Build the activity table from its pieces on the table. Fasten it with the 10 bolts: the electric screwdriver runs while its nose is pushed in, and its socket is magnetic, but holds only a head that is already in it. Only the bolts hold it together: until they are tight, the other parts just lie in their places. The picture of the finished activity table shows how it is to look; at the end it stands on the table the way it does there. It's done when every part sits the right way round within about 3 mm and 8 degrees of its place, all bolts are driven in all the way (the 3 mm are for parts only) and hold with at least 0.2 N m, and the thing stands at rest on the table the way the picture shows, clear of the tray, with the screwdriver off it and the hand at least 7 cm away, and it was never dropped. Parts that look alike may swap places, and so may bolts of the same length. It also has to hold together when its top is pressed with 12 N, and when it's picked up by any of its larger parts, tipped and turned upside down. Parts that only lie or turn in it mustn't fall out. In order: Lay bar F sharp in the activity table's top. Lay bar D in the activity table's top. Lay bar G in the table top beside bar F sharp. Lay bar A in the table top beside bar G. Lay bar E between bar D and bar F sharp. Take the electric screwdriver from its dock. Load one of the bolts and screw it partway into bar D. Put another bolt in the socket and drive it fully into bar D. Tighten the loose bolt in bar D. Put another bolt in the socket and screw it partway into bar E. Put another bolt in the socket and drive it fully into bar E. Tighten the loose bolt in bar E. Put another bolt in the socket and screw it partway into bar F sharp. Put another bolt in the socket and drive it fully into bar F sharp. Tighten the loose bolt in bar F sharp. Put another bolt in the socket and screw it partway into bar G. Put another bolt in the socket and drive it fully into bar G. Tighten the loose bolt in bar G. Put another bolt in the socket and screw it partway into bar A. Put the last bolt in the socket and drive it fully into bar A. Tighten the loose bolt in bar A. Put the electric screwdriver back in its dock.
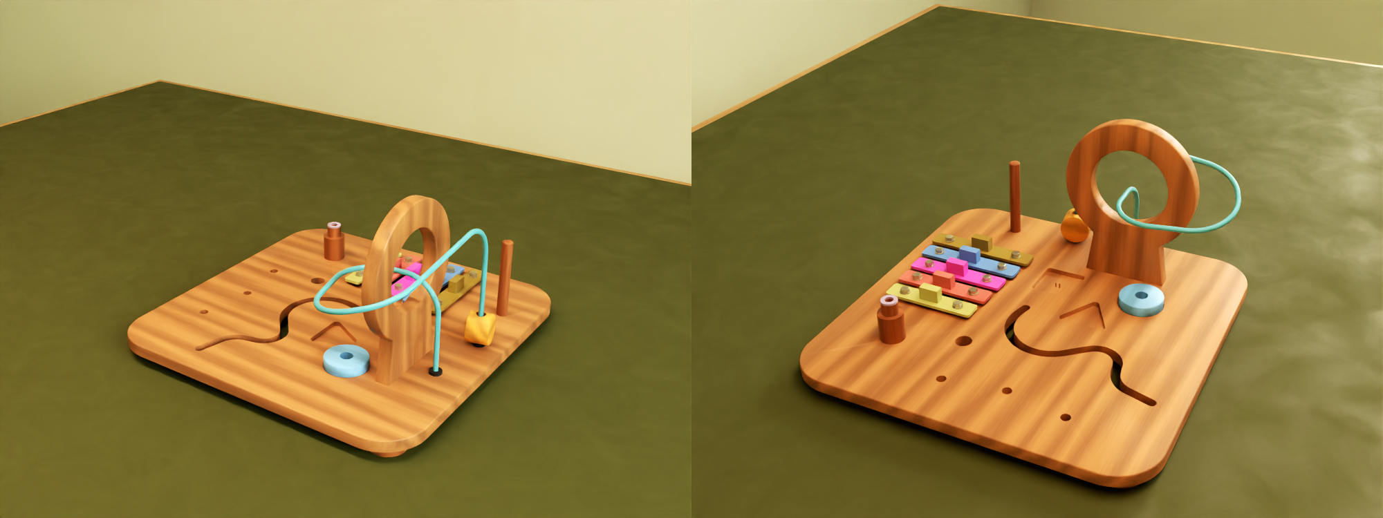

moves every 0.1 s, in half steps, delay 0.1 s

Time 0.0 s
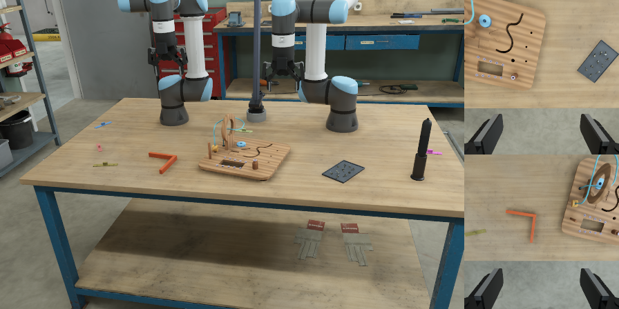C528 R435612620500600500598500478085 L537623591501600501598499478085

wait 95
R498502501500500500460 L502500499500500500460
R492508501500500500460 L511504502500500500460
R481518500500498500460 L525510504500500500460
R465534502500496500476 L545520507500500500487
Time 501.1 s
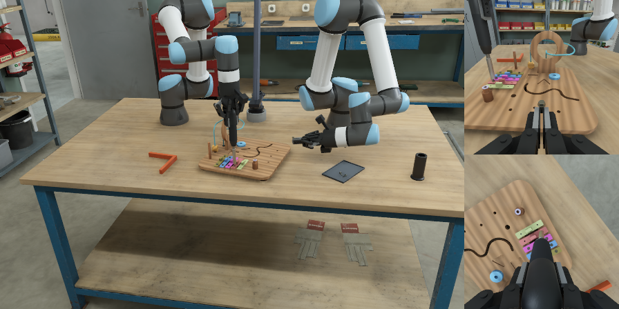C528 R491651597501600498419500441030 L553681610410521538539499592003

R553474513500456500500
R569476515501446502500
R578472516500440500500
R582470521500436500500
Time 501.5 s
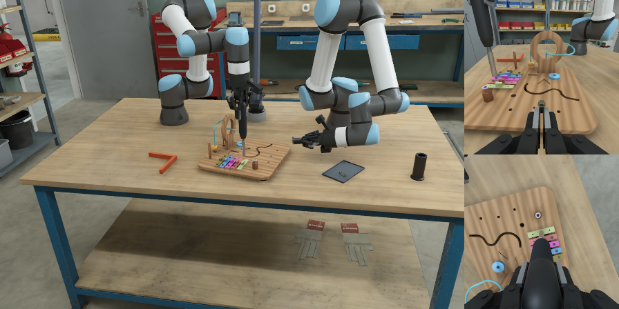C528 R504645600501600499445499416030 L553681610410521538539499592003

R582468521500434500500
R584472521502434499500
R581472519501436497500
R579470518499436498500
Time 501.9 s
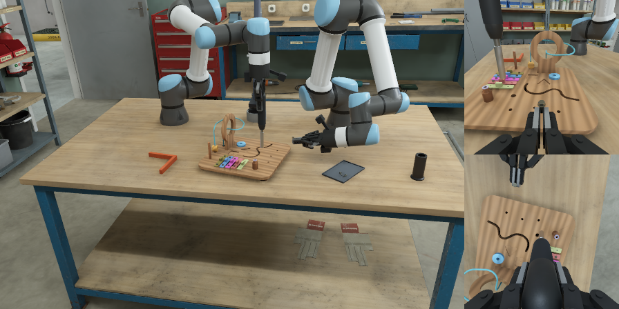C528 R520639604501600499486499401030 L553681610410521538539499592003

R579470518500438500500
R577474519502442499500
R566478517501448497500
R554480514499456498500
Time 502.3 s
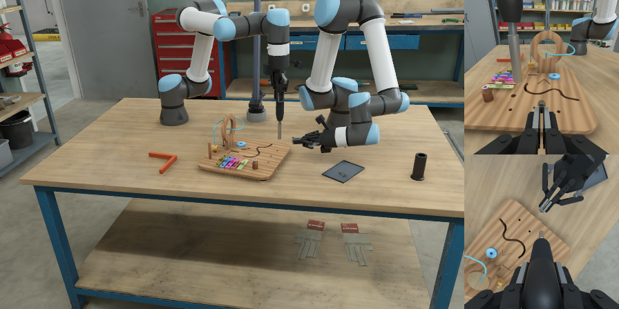C528 R539633608501600500537500407030 L553681610410521538539499592003

R542486510500466500500
R532494507502476499500
R522500503501484497500
R514504503499490498500
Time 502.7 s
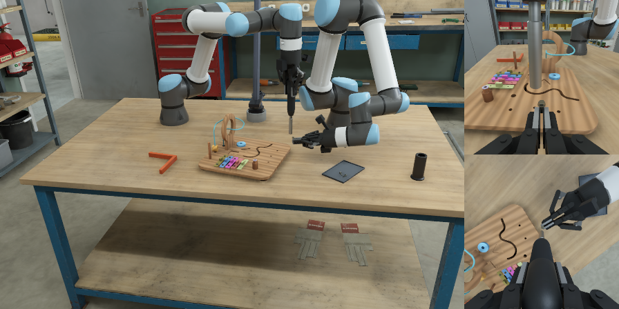C528 R548631610501600501558500418030 L553681610410521538539499592003

R507504502500494500500
R503502501
hold
hold
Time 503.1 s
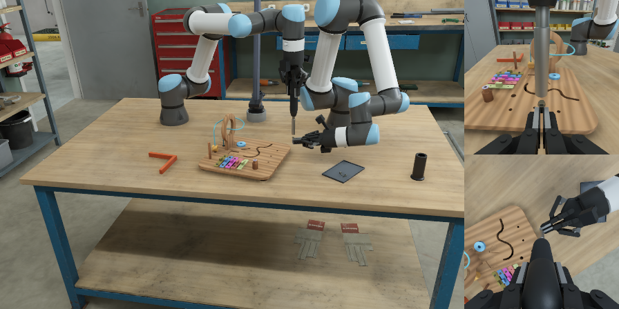C528 R549632610501600501561500421030 L553681610410521538539499592003

hold
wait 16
R500504500
R500510500
R500510500 L500498500
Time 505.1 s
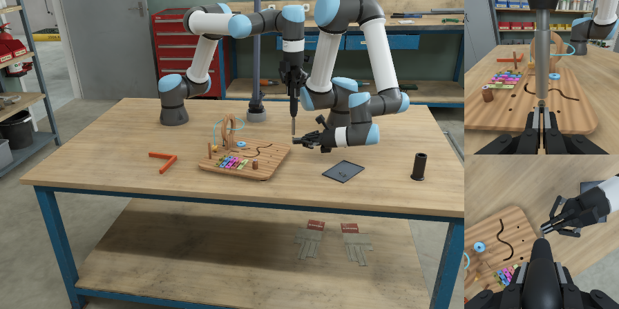C528 R549633610501600501561500421030 L553681610410521538539499592003

R500506500
R500504500
R500504500
R500502500
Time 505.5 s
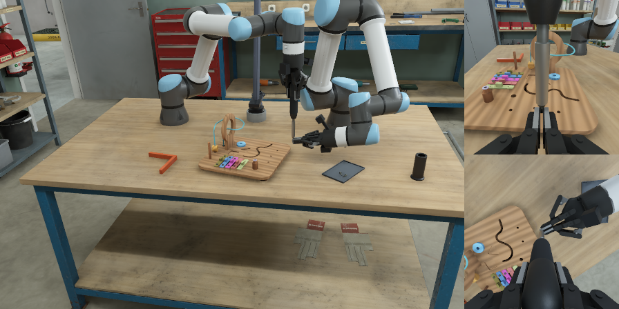C528 R549634610501600501561500421030 L553681610410521538539499592003

R500502500
hold
R500502500
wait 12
R500502500500512500500
R498502501500528500500
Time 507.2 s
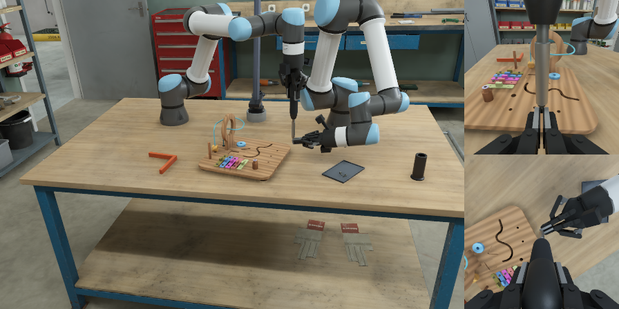C528 R549634610501600501560500420030 L553681610410522538539499592003

R498502501500536500500 L500498500501500502500
R498502501500538500500
R500502500501540502500
R500502500501540502500
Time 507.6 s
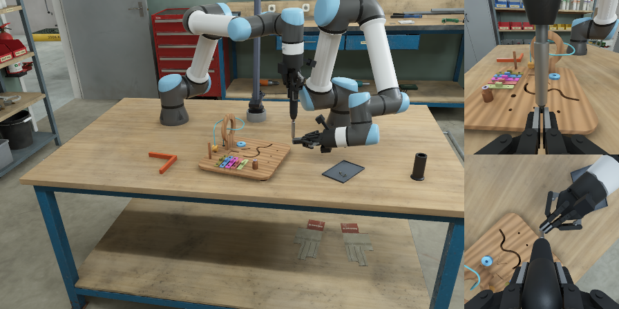C528 R549634611501600501533500406030 L553681610410521538539499592003

R500502500500540500500
R498502501500540500500
R500502500500538500500
R500502500500538500500
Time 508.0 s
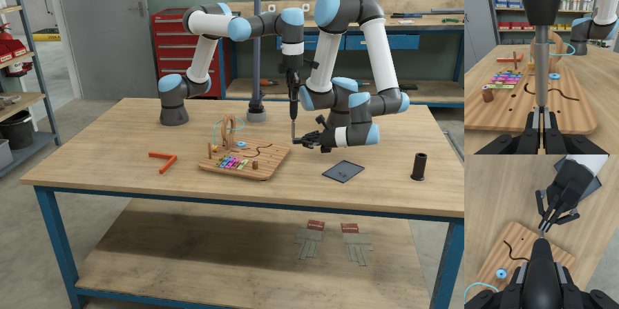C528 R549635611502600501507501400030 L553681610410521538539499592003

R500502500500540500500
R500496500500540500500
R500498500501538502500
R500498500499538503500
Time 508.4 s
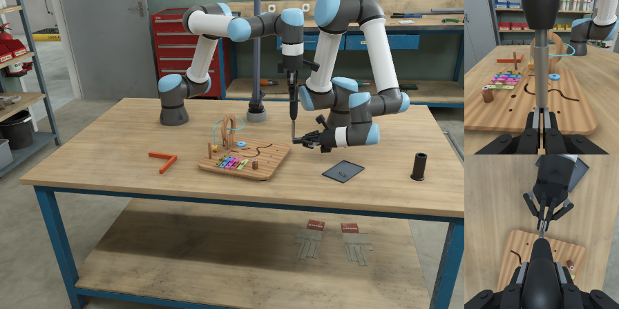C528 R549635611502600501478502403030 L553681610410521538539499592003

R500498500498538501500
R500498500500538500500
R500500500500528500500
hold
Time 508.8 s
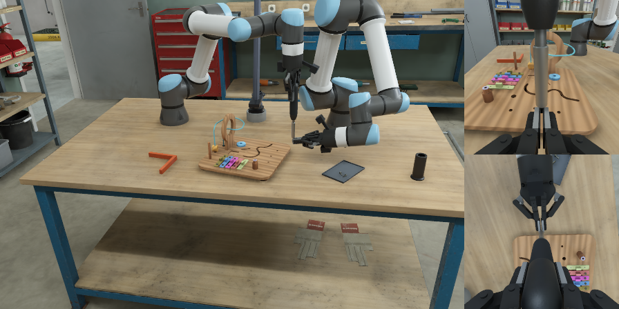C528 R549635611502600501451502413030 L553681610410521538539499592002

R500502500498496501500
R500502500498486501500
R500502500498488501500
hold
